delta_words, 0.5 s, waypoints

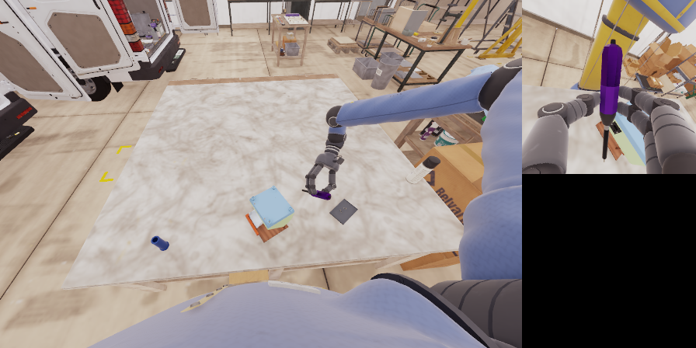R 243 639 408, -36 49 -79, -90 -42 15, 23, tips 0 -24 176, 15 23 177, -15 22 178. Base. Head -4 51. Camera 948, 0 78 62, 100 0 0

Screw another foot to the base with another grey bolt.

R left 167 up 74 away 26 tipnear 22 cw 25 tipleft 2 close 15t500530486i500477491m500476491 B500500500
